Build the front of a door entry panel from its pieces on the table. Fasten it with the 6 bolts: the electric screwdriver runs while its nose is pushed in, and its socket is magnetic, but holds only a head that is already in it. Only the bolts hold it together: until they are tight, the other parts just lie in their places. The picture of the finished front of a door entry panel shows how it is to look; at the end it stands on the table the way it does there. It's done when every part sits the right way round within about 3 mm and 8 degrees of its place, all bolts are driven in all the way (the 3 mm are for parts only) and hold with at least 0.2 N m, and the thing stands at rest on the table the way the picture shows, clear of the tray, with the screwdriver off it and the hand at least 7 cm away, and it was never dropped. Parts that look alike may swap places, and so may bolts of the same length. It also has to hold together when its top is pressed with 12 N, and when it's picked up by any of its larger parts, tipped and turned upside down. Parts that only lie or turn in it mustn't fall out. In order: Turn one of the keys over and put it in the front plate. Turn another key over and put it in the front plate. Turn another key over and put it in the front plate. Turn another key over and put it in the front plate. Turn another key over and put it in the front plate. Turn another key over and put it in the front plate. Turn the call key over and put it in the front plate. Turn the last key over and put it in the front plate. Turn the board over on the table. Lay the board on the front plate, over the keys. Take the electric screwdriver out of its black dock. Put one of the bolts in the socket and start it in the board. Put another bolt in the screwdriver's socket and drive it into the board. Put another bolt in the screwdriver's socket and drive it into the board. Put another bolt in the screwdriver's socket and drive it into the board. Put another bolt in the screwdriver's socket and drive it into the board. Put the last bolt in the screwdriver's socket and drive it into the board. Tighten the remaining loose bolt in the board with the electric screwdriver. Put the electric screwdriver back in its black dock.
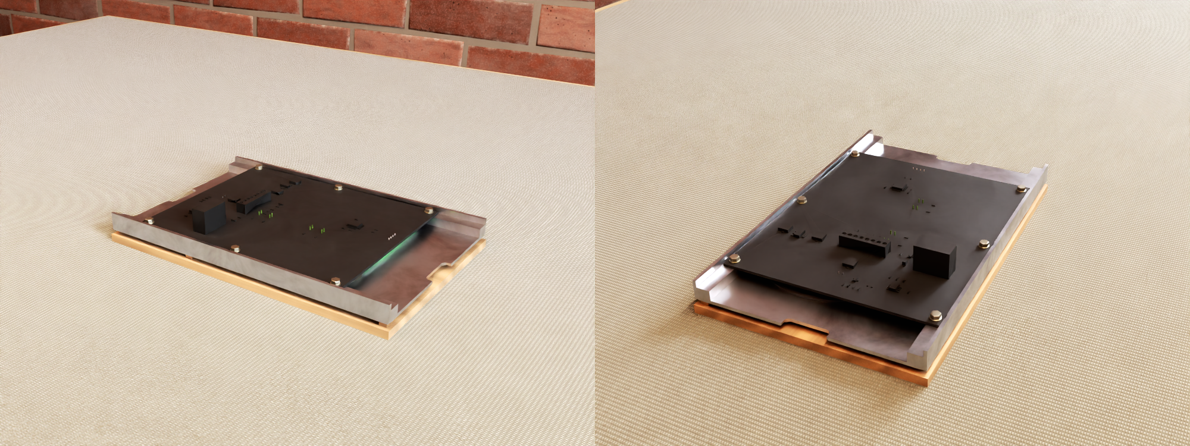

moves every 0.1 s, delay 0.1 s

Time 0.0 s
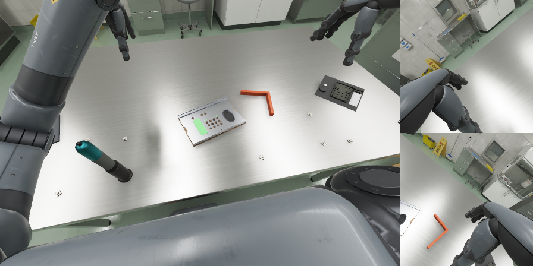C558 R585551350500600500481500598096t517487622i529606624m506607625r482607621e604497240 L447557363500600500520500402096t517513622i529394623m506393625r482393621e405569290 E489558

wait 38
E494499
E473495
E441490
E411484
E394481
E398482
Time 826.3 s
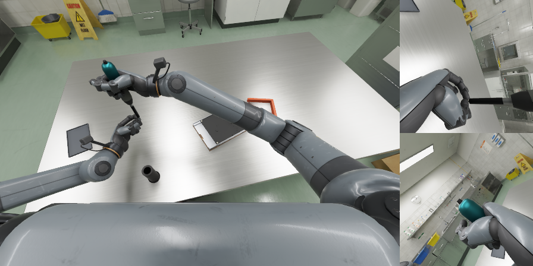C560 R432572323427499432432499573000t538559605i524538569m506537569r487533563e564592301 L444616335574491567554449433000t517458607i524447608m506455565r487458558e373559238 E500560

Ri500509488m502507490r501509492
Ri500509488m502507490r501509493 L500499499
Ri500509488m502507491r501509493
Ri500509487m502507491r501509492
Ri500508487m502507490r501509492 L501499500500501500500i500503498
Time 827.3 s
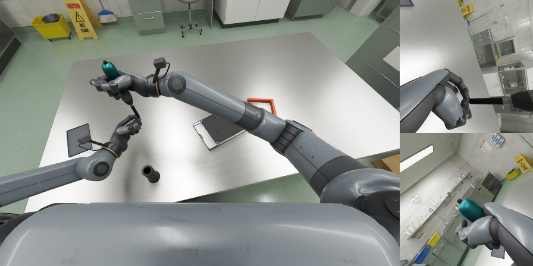C560 R432572324427499432432499573000t538559605i524538569m506537569r487533563e564592301 L444616335580487558545449427000t517458607i524447609m506456567r487458559e373557240 E500560

Ri500509487m502507491r501509492 L499501500502509498500
Ri500509487m502507490r501509492 Lr500500501
Ri500509488m502507490r501509493 Lt501499499m500500501
Ri500509488m502507491r501509493 Lr500500501
Ri500509488m502507491r501509493
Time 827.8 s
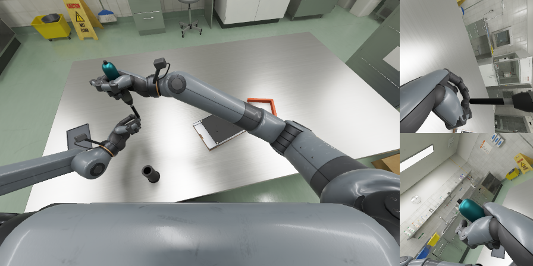C560 R432572324427499432432499573000t538559605i524538569m506537569r487533563e564592301 L444616335584484551538450422000t518459607i524447609m506456569r487459561e373555242 E500560

Ri500508487m502507490r501509492 Lr500500501
Ri500508487m502507490r501509492 Lm500500501
Ri500509487m502507490r501509492
R501499499501500501500i500509488m502507490r501509492 L501501500i500501499
Ri500509488m502507491r501509492 L501502500t500499500
Ri500509488m502507491r501509492 L500504500r500500501
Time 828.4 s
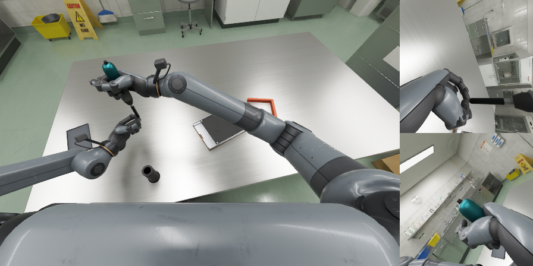C560 R432572323427498432432498573000t538559605i524538569m506537569r487533563e564593300 L444616335584484552538450422000t518459607i524447609m506456570r487459562e373556242 E500560

Ri500509488m502507490r501509492 L499507499m500500501
Ri500509488m502507490r501509492 L500508499
Ri500509487m502507490r501509492 L500508499
Ri500509487m502507491r501509492 L500506500
R500499500500500499500i500509488m502507491r501509492
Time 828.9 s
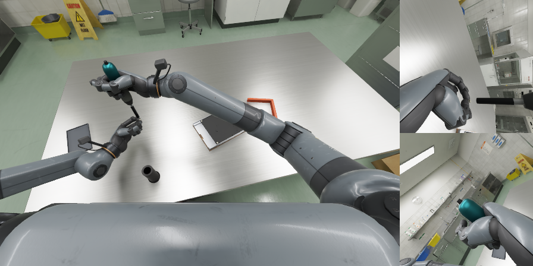C560 R432572323427498432432498573000t538559605i524538569m506537569r487533563e564593300 L444620335584484552538450422000t518459607i524447609m506456571r487459563e373559242 E500560

Ri500509488m502507491r501509492
Ri500509488m502507490r501509492
Ri500509487m502507490r501509492 L501500499
Ri500509487m502507490r501509492
Ri500509488m502507491r501509492
Ri500509488m502507491r501509492
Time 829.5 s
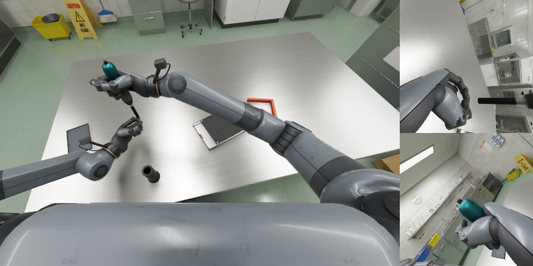C560 R432572323427498432432499573000t538559605i524538569m506537569r487533563e564592300 L444620335584484552538450422000t518459607i524447609m506456571r487459563e373560242 E500560

Ri500509488m502507491r501509492
Ri500509487m502507490r501509492
Ri500509487m502507490r501509492 L500499500500500499500
Ri500509488m502507490r501509493
Ri500509488m502507491r501509493 L500498500501501498500t501498499i500503498
Ri500509488m502507491r501509492 L499493499504502495500t501497498i500504498m500500498r500500498
Ri500509487m502507490r501509492 L499490499505503493500m500500497r500500497
Ri500508487m502507490r501509492 L500491499503502495500m500500497
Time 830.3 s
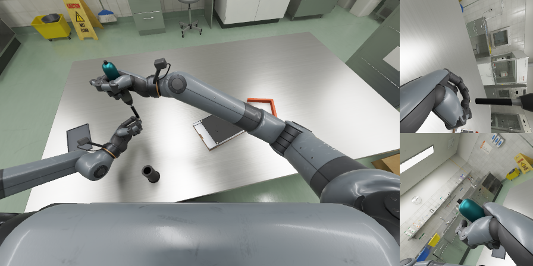C560 R432572323427498432432499573000t538559605i524538569m506537569r487533563e564592300 L444617334584475548532451419000t517459607i524447609m506456568r487459560e373560243 E500560

Ri500509488m502507490r501509492 L501494499m500500497r500499498
Ri500509488m502507490r501509492 L501496499
Ri500509488m502507490r501509492 L500497500
Ri500509488m502507490r501509492 Lr500500499
Ri500509488m502507491r501509492
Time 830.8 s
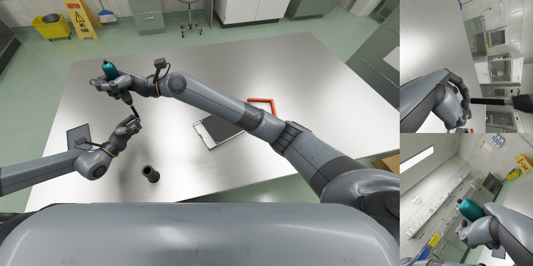C560 R432572323427499432432499573000t538559605i524538569m506537569r487533563e564592300 L444616334584474548531451419000t517458607i524447608m506456566r487458559e373558243 E500560

Ri500509488m502507491r501509492
Ri500509487m502507490r501509492
Ri500509487m502507490r501509492
Ri500509488m502507490r501509492 L501499500
Ri500509488m502507491r501509492
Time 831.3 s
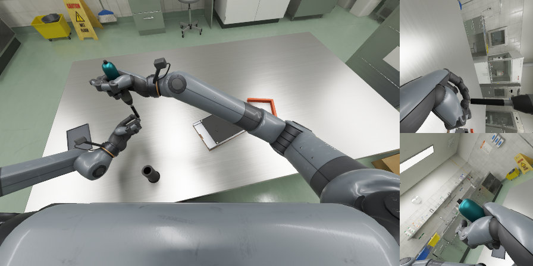C560 R432572323427499432432499573000t538559605i524538569m506537569r487533563e564592301 L444616334584474548531451419000t517458607i524448608m506456566r487458558e373559243 E500560

Ri500509488m502507491r501509492 L501499501
Ri500509487m502507491r501509493 L501499501500499501500
R500500499i500509487m502507490r501509493 L501499500498498503500
Ri500509487m502507490r501509492 L501499499496497506500
Ri500509488m502507490r501509492 L500498499495496508500
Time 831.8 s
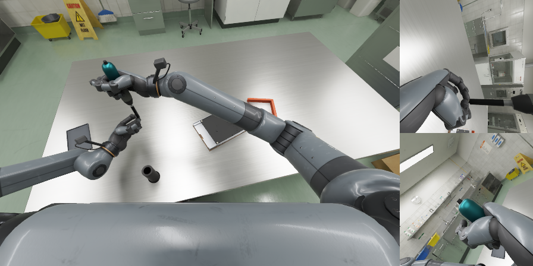C560 R432572323427499432432499573000t538559605i524538569m506537569r487533563e564592300 L444616335584481552537450422000t517458607i524448608m506456566r487458558e373557242 E500560

Ri500509488m502507490r501509492 L500498499495495508500
Ri500509488m502507491r501509492 L500498499496496506500
Ri500509487m502507491r501509492 L500499499
Ri500508487m502507491r501509493
Ri500509488m502507490r501509493
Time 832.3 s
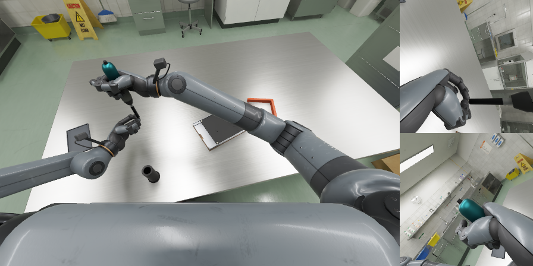C560 R432572323427499432432499573000t538559605i524538569m506537569r487533563e564592301 L444616335582490556544449426000t517458607i524447608m506456566r487458558e373554240 E500560

Ri500509488m502507490r501509492 Lt502497499
Ri500509487m502507490r501509492
Ri500508487m502507490r501509492 L501500500502500498500
Ri500509488m502507491r501509492 L500501501504500495500
Ri500509488m502507491r501509493 L500501500506496492500
Ri500509488m502507491r501509493 L502501499507491491500
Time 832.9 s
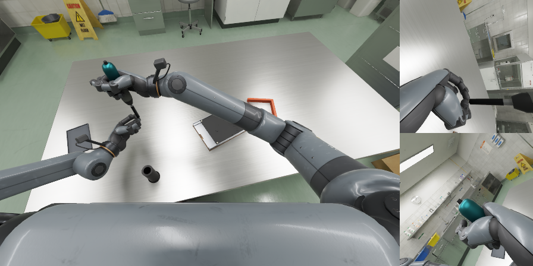C560 R432572323427499432432499573000t538559605i524538569m506537569r487533563e564592300 L444616335580481557542450424000t517458607i524447609m506456566r487458558e373559240 E500560

Ri500509487m502507490r501509492 L501501499505491494500
Ri500508487m502507490r501509492 L500499499502494498500
Ri500508487m502507490r501509492
Ri500509488m502507490r501509492 L501499500
Ri500509488m502507490r501509492
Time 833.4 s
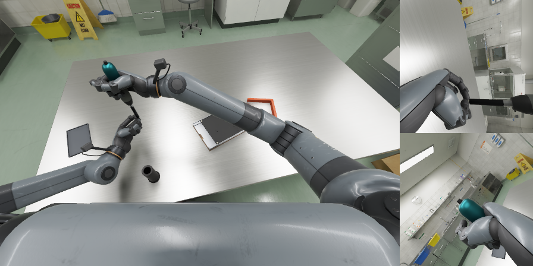C560 R432572323427498432432499573000t538559605i524538569m506537569r487533563e564592300 L444616335573474563546451426000t517458607i524447609m506456566r487458558e375566237 E500560

Ri500509488m502507491r501509492 L501499501499499501500
Ri500509488m502507491r501509492 L501499500497498503500
Ri500509488m502507490r501509492 L501499499495497505500
Ri500509487m502507490r501509492 L501499499493496506500
Ri500509487m502507490r501509493 L500499499493495507500
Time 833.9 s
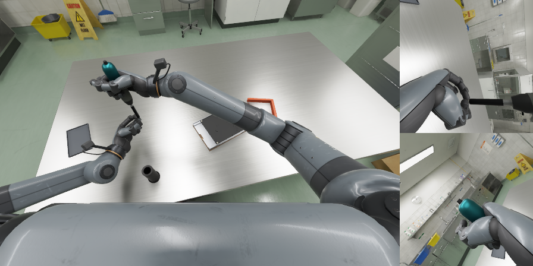C560 R432572323427499432432499573000t538559605i524538569m506537569r487533563e564592300 L444616335571486569554449433000t517458607i524447609m506456566r487458558e374564236 E500560

Ri500509488m502507491r501509493 L500499499496496505500
Ri500509488m502508491r501509493
Ri500509487m502507491r501509492
Ri500508487m502507490r501509492
Ri500508487m502507490r501509492
Ri500509487m502507490r501509492
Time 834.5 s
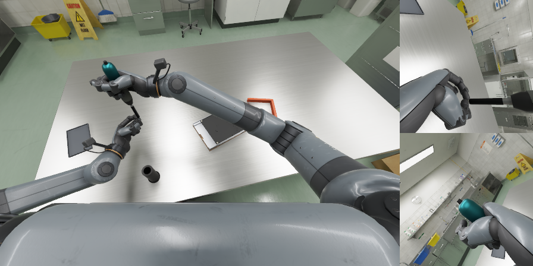C560 R432572323427499432432499573000t538559605i524538569m506537569r487533563e564592300 L444616335570489571557449436000t517458607i524447609m506456566r487458558e374564235 E500560

Ri500509488m502507490r501509492 Lt502498499i500502498
Ri500509488m502507490r501509493 Lr500500501
Ri500509488m502507491r501509493 L500501500i500502499m500500501
Ri500509488m502507491r501509493 L500502500t502499500i500502499m500500502r500501502
Ri500509487m502507490r501509492 L500505500t501499500r500501502
Ri500508487m502507490r501509492 L500507499m500500502
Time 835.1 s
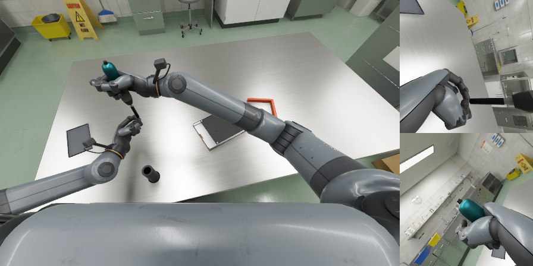C560 R432572323427499432432499573000t538559605i524538569m506537569r487533563e564592300 L444616335570489571557449436000t518459607i524447609m506456567r487459560e374565235 E500560

Ri500509488m502507490r501509492 L500508499m500500502r500500502
Ri500509488m502507490r501509492 L500507499
Ri500509488m502507490r501509492 L500504499i500501499
Ri500509488m502507490r501509492 L500502499m500500501
Ri500509488m502507490r501509492
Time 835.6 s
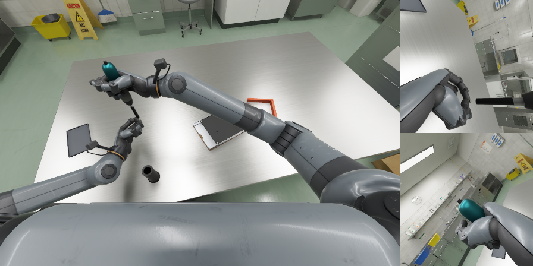C560 R432572323427498432432499573000t538559605i524538569m506537569r487533563e564592300 L444620335570489571557449436000t518459607i524447609m506456570r487459562e375567235 E500560

Ri500509488m502507490r501509492
Ri500509487m502507490r501509492 Lt501500499
Ri500509487m502507490r501509492
Ri500509488m502507491r501509492
Ri500509488m502507491r501509492 Lt500499500
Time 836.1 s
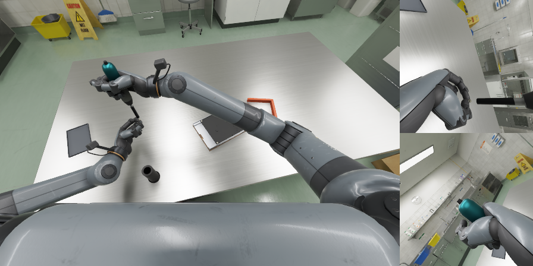C560 R432572323427498432432499573000t538559605i524538569m506537569r487533563e564592300 L444620335570489571557449436000t518459607i524447608m506456570r487459562e375567234 E500560

Ri500509488m502507491r501509492
Ri500509487m502507490r501509492
Ri500509487m502507490r501509492
Ri500509488m502507490r501509492
Ri500509488m502507491r501509492
Ri500509488m502507491r501509492 L500496500504502497500t501497498i500503498
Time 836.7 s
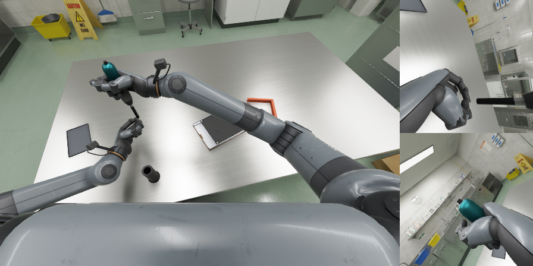C560 R432572323427498432432499573000t538559605i524538569m506537569r487533563e564592300 L444620335570489571557449436000t518459607i524447609m506456570r487459562e375567235 E500560

Ri500509488m502507491r501509492 L499492500511506492500i500504498m500500498r500500498e500499509
Ri500509487m502507490r501509492 L499492500511507492500m500500497r500500497
Ri500509487m502507490r501509492 L500494500505504496500m500500497
Ri500509488m502507490r501509492 L501495499m500500498r500499498
Ri500509488m502507491r501509492 L501496499m500500498
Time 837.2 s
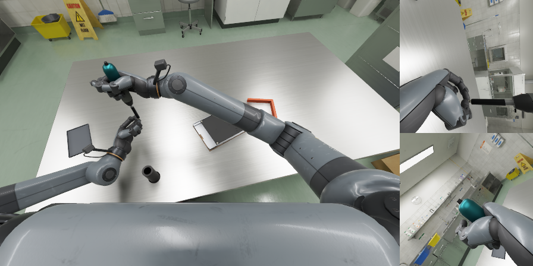C560 R432572323427498432432499573000t538559605i524538569m506537569r487533563e564593300 L444617334573475563548453426000t518459607i524447608m506456567r487458559e375566237 E500560

Ri500509488m502507491r501509492
Ri500509487m502507490r501509492
Ri500509487m502507490r501509492
Ri500509488m502507490r501509492 Lt501497499
Ri500509488m502507491r501509492 L500498500
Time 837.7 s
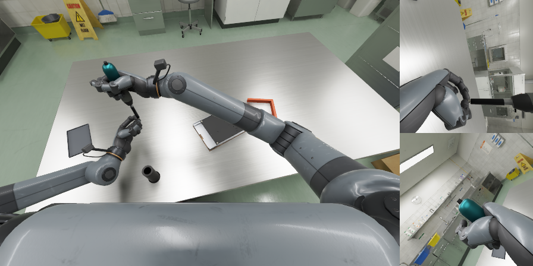C560 R432572323427498432432499573000t538559605i524538569m506537569r487533563e564592300 L444616335573475563548453426000t517459607i524447608m506456566r487458559e375566237 E500560

Ri500509488m502507491r501509492
Ri500509488m502507490r501509492
Ri500509488m502507490r501509492 L501500500
Ri500509488m502507490r501509492 L501499501
Ri500509487m502507490r501509493 L501499501499500501500
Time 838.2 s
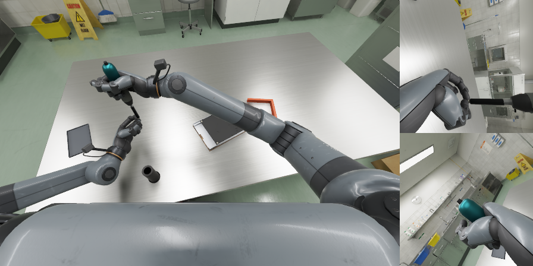C560 R432572323427499432432499573000t538559605i524538569m506537569r487533563e564592300 L444616335573475563548453426000t517458607i524447609m506456566r487458559e375566237 E500560

Ri500509487m502507490r501509493 L501499500497499504500
Ri500509488m502507491r501509492 L501499499494499506500
Ri500509488m502507491r501509492 L500498499493500507500
Ri500509487m502507490r501509492 L500498498494500506500
Ri500509487m502507490r501509492 L500499499497500504500
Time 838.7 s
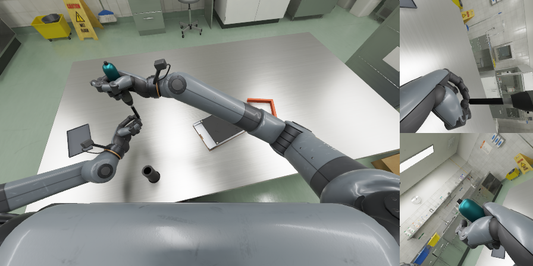C560 R432572323427499432432499573000t538559605i524538569m506537569r487533563e564592300 L444616335574488566553451431000t517458607i524447609m506456566r487458559e374561237 E500560

Ri500509488m502507490r501509492 L500500499499500502500
Ri500509488m502507491r501509493
Ri500509488m502507491r501509493
Ri500509487m502507490r501509493
Ri500508487m502507490r501509492 L500499500
Ri500508487m502507490r501509492 L500499500499499501500
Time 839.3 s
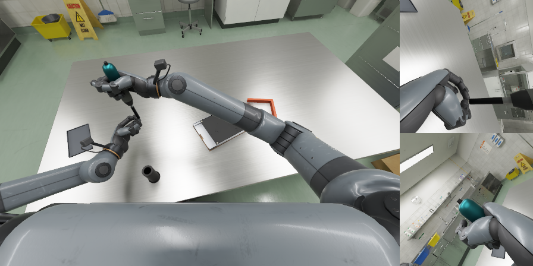C560 R432572323427499432432499573000t538559605i524538569m506537569r487533563e564592300 L444616335575490566554451431000t517458607i524447609m506456566r487458559e373560237 E500560

Ri500509487m502507490r501509492 L501498500499498501500
Ri500509488m502507490r501509492 L501499500499498501500
Ri500509488m502507491r501509492
Ri500509488m502507491r501509493 L500499499t502497499
Ri500509488m502507491r501509493
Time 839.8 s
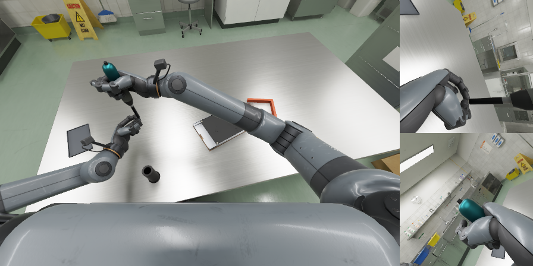C560 R432572323427499432432499573000t538559605i524538569m506537569r487533563e564592300 L444616335573492568556451434000t517458607i524447609m506456566r487458559e373561236 E500560

Ri500509488m502507490r501509492
Ri500508487m502507490r501509492 Li500503498
Ri500508487m502507490r501509492 L500500500500502500500t501498499
Ri500509487m502507490r501509492 L500500500501505499500m500500501r500500501
Ri500509488m502507490r501509492 L500501500502509498500t501499499i500502498r500501501
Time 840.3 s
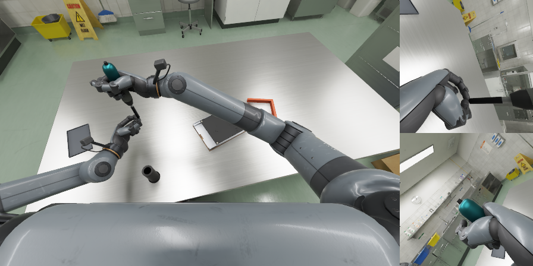C560 R432572323427499432432499573000t538559605i524538569m506537569r487533563e564592300 L444616335575491565553451431000t517458607i524447609m506456566r487458559e373560237 E500560

Ri500509488m502507490r501509492 L499502501503511497500m500500502
Ri500509488m502507491r501509493 L499502501503511496500i500502499r500501501
Ri500509488m502507491r501509493 L499501500501509497500m500500502r500500501
Ri500509488m502507491r501509492
Ri500509487m502507490r501509492 Lr500500501
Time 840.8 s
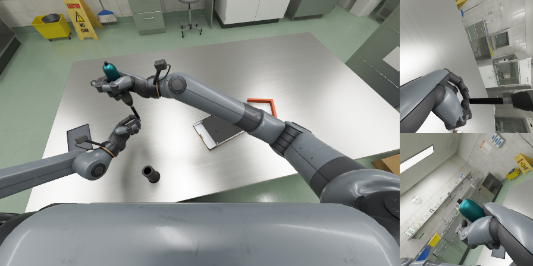C560 R432573323427498432432499573000t538559605i524538569m506537569r487533563e564593300 L444616334584484552539451422000t517459607i524447609m506456568r487459560e373556241 E500560

Ri500509487m502507490r501509492 Lm500500501r500500501
Ri500509488m502507490r501509492
Ri500509488m502507490r501509492
Ri500509488m502507490r501509492 Lt501499500r500500501
Ri500509487m502507490r501509492
Ri500509487m502507490r501509492 L501501500m500500501
Ri500509488m502507491r501509492 L500502500
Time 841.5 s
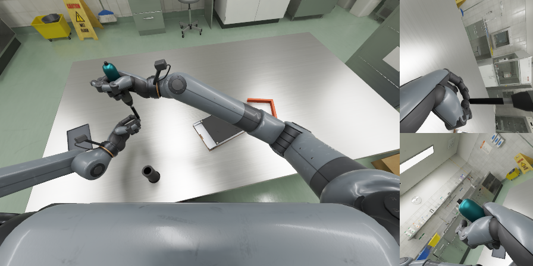C560 R432572323427498432432499573000t538559605i524538569m506537569r487533563e564593300 L444617334584485552539451422000t518459607i524447609m506456569r487459562e373556241 E500560

Ri500509488m502507491r501509492 L500504500
Ri500509488m502507491r501509492 L500507500
Ri500509487m502507490r501509492 L500508500t499499500
Ri500509487m502507490r501509492 L500507500r500501501
Ri500509488m502507490r501509493 L501505500
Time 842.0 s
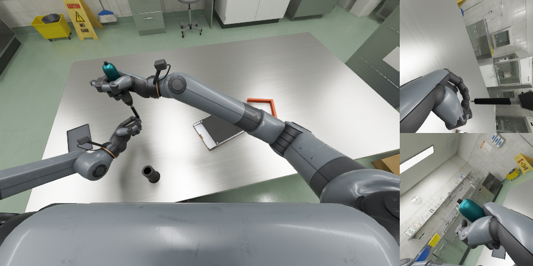C560 R432572323427498432432499573000t538559605i524538569m506537569r487533563e564593300 L444620335584485552539451422000t518459607i524448608m506456570r487459562e373560241 E500560

Ri500509488m502507491r501509493 L500498500
Ri500509488m502507491r501509492
Ri500508487m502507490r501509492
Ri500508487m502507490r501509492 Lt500499499
Ri500509487m502507490r501509492
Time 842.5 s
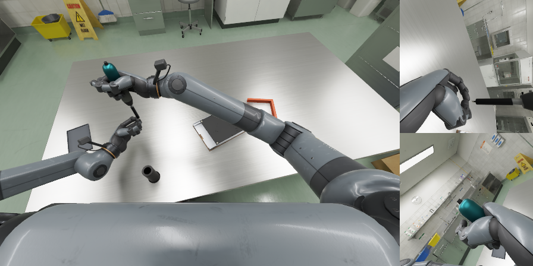C560 R432572323427498432432499573000t538559605i524538569m506537569r487533563e564593300 L444620335584485552539451422000t517458607i524448608m506456570r487460563e373559241 E500560

Ri500509488m502507490r501509492
Ri500509488m502507490r501509492
Ri500509488m502507491r501509492
Ri500509488m502507491r501509492
Ri500509488m502507491r501509492
Ri500509488m502507490r501509492
Ri500509487m502507490r501509492
Ri500509487m502507490r501509492
Ri500509488m502507490r501509492
Ri500509488m502507491r501509492
Ri500509488m502507491r501509492
Ri500509488m502507490r501509492
Ri500509487m502507490r501509492
Ri500509487m502507490r501509492
Ri500509488m502507491r501509492
Ri500509488m502507491r501509493
Ri500509488m502507491r501509493
Ri500509487m502507490r501509492
Ri500508487m502507490r501509492
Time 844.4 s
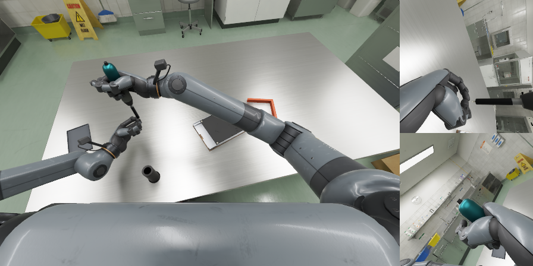C560 R432572323427498432432499573000t538559605i524538569m506537569r487533563e564593300 L444620335584485552539451422000t517458607i524448608m506456570r487460563e373559241 E500560

Ri500509487m502507490r501509492
Ri500509488m502507490r501509492
Ri500509488m502507490r501509492
Ri500509488m502507490r501509492
Ri500509488m502507490r501509492
Ri500509488m502507490r501509492
Ri500509488m502507490r501509492
Ri500509488m502507491r501509492
Ri500509488m502507491r501509492
Ri500509488m502507490r501509492
Ri500509487m502507490r501509492
Ri500509487m502507490r501509492
Ri500509488m502507490r501509492
Ri500509488m502507491r501509492
Ri500509488m502507491r501509492
Ri500509487m502507491r501509492
Ri500509487m502507490r501509492
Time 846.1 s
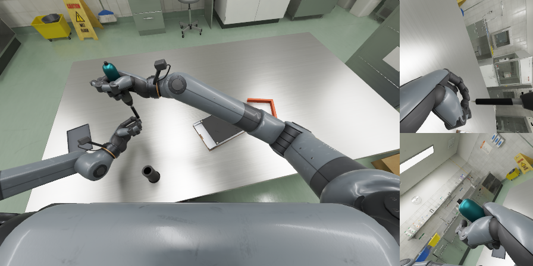C560 R432572323427498432432499573000t538559605i524538569m506537569r487533563e564593300 L444620335584485552539451422000t517458607i524448608m506456570r487460563e373559241 E500560

Ri500509488m502507490r501509492
Ri500509488m502507490r501509492
Ri500509488m502507490r501509492
Ri500509488m502507491r501509492
Ri500509487m502507491r501509492
Ri500509487m502507490r501509492
Ri500509488m502507490r501509493
Ri500509488m502507490r501509493
Ri500509488m502507491r501509492
Ri500509487m502507490r501509492
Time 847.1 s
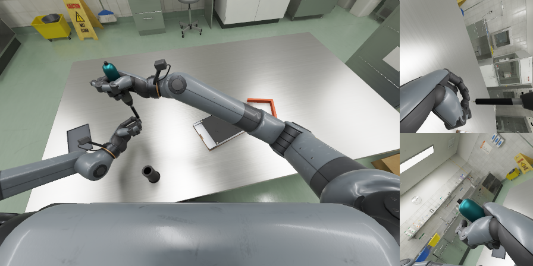C560 R432572323427498432432499573000t538559605i524538569m506537569r487533563e564593300 L444620335584485552539451422000t517458607i524448608m506456570r487460563e373559241 E500560

Ri500509487m502507490r501509492
Ri500509488m502507490r501509492
Ri500509488m502507491r501509492
Ri500509488m502507491r501509492
Ri500509487m502507490r501509492
Ri500509487m502507490r501509492
Ri500509488m502507490r501509492
Ri500509488m502507490r501509492
Ri500509488m502507491r501509492
Ri500509487m502507491r501509492
Ri500509487m502507490r501509492
Ri500509488m502507490r501509492
Ri500509488m502507490r501509492
Ri500509488m502507490r501509492
Ri500509487m502507491r501509492
Ri500509487m502507491r501509492
Ri500509488m502507490r501509492
Ri500509488m502507490r501509492
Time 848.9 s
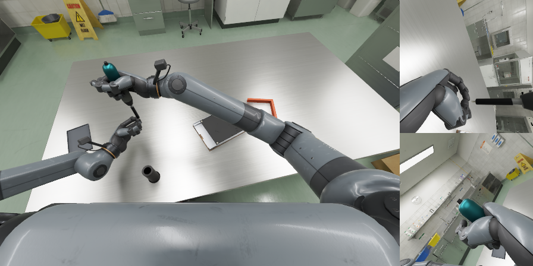C560 R432572323427498432432499573000t538559605i524538569m506537569r487533563e564593300 L444620335584485552539451422000t517458607i524448608m506456570r487460563e373559241 E500560

Ri500509488m502507490r501509492
Ri500509487m502507491r501509492
Ri500509487m502507491r501509492
Ri500509488m502507490r501509493
Ri500509488m502507490r501509493
Ri500509488m502507490r501509492
Ri500509487m502507490r501509492
Ri500509487m502507490r501509492
Ri500509488m502507490r501509492
Ri500509488m502507491r501509492
Ri500509488m502507491r501509492
Ri500509487m502507490r501509492
Ri500509487m502507490r501509492
